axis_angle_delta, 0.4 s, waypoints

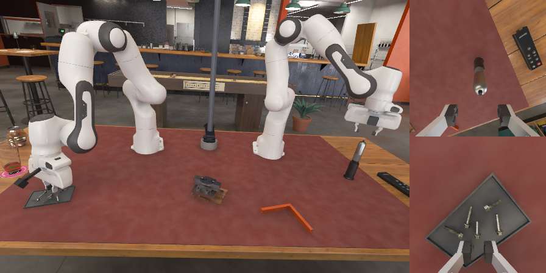R 481 -637 37, 11 -5 -99, -43 -90 0, 17. L 273 708 257, -1 0 -100, 50 87 0, 55. Camera 1167 -93 597, -91 5 -41, 3 100 6

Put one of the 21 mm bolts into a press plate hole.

right position: -0.2 0.1 -1.6; rotation: 0.18 0.23 -0.96 0.5
left position: 0.0 0.0 0.0
